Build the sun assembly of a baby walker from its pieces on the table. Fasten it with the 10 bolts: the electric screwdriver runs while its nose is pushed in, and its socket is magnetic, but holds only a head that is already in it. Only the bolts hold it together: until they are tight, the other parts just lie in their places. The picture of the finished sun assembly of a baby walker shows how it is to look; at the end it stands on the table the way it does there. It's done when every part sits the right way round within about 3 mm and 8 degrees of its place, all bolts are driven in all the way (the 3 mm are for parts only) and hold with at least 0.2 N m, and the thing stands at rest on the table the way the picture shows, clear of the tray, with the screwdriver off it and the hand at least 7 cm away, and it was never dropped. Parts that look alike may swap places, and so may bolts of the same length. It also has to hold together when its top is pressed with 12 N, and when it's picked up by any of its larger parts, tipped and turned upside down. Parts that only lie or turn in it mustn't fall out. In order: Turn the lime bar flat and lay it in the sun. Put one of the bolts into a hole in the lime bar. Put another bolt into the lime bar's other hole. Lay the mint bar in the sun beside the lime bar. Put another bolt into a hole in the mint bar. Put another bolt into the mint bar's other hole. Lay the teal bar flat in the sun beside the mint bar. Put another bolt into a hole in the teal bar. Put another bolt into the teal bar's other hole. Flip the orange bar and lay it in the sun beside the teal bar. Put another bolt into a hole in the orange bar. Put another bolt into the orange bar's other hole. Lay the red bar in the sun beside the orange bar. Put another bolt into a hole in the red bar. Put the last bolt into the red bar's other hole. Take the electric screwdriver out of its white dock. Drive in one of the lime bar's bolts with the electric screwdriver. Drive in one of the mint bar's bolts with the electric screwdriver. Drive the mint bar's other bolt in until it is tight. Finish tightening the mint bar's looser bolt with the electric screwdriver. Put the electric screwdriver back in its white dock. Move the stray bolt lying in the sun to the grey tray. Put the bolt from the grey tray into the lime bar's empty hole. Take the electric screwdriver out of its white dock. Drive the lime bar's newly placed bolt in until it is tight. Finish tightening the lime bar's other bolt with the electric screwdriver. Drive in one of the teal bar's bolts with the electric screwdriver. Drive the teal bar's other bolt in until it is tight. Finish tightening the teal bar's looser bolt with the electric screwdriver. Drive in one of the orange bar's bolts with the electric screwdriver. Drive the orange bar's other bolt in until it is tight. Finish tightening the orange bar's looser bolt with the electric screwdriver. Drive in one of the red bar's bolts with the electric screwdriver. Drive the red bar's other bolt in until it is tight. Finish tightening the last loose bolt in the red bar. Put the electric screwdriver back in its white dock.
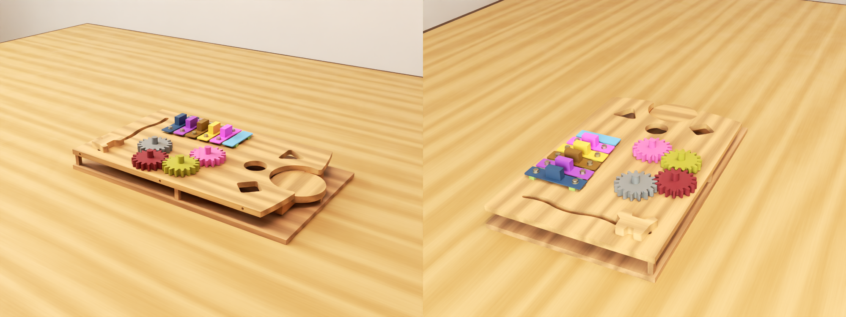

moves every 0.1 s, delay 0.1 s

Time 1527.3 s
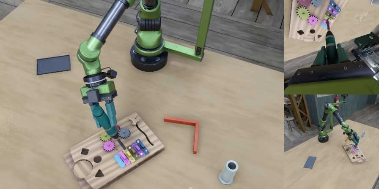C550 R471696384519578441594467486037e503619474

R524496491502500515500
R525498489502500515500
R522499489501500513500
R518500491501500511500e522504496
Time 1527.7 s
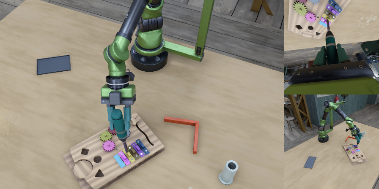C550 R482695379500583444598490485037e512618477

R511500494501500506500
R504500498500499502500
hold
R500499500500500500500
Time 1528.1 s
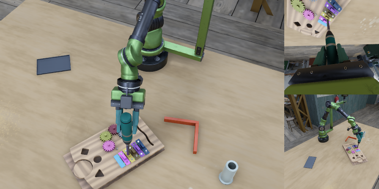C550 R486695377494583445599498486037e518619476

hold
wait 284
R501499500
R503501497
R505502494500500499500
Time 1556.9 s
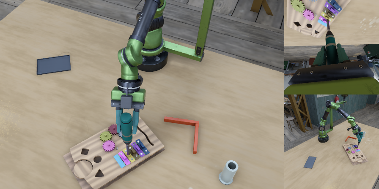C550 R486695377493583445599498486037e518619476

R505503493
R504503495
R502503498
R501502499
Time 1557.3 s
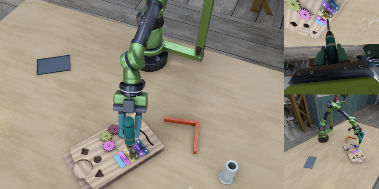C550 R488696375494583445599497486037e519620473

R500502500
R500502500
R500503500
R500503501
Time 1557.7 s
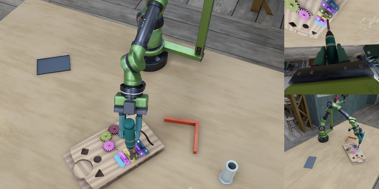C550 R488698374494583445599497486037e519621473

R501504501
R501505501
R501506501
R501506502
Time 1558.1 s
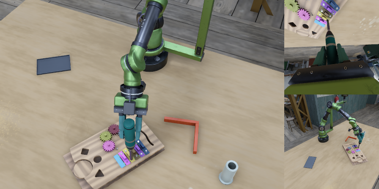C550 R488698374494583445599497486037e519621473

R501506502
R501506501
hold
hold
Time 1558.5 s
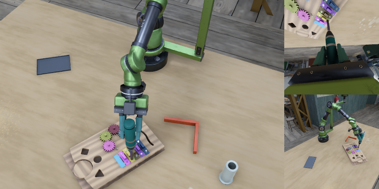C550 R488699375495583444599497486036e519621473

R500505501501500500500
hold
R501505501
R501505501
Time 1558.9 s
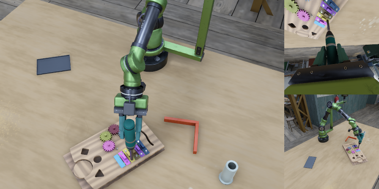C550 R488699375495583444599497486036e519621473

hold
hold
hold
hold
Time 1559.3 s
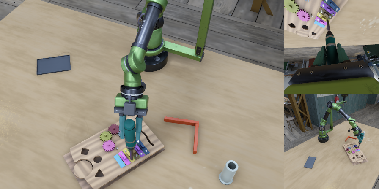C550 R488700375494583444599497486036e519621473

hold
hold
R500505501
R500504501
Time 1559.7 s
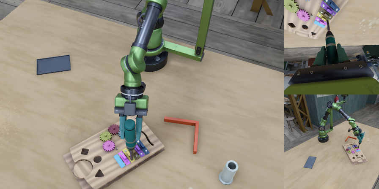C550 R488700375495583444599497486036e519621473

R500504501
hold
hold
hold
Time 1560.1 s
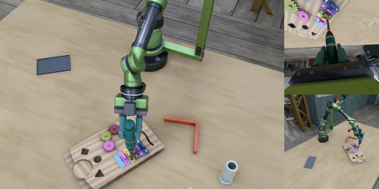C550 R488700375495583444599497486036e519621473

hold
hold
hold
hold
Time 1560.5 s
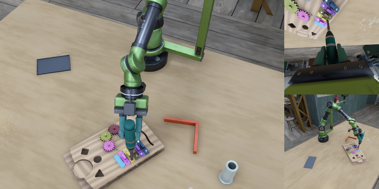C550 R488700375495583444599497486036e519621473

hold
hold
hold
hold
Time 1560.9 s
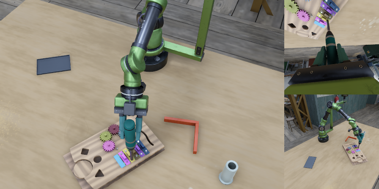C550 R488700375495583444599497486036e519621473

hold
hold
hold
hold
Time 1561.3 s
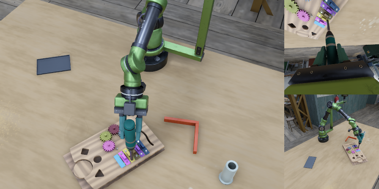C550 R488700375495583444599497486036e519621473

hold
hold
hold
hold
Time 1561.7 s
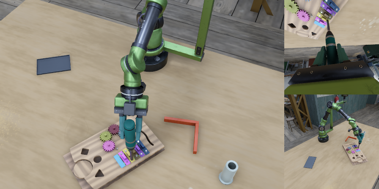C550 R488700375495583444599497486036e519621473

hold
hold
hold
hold
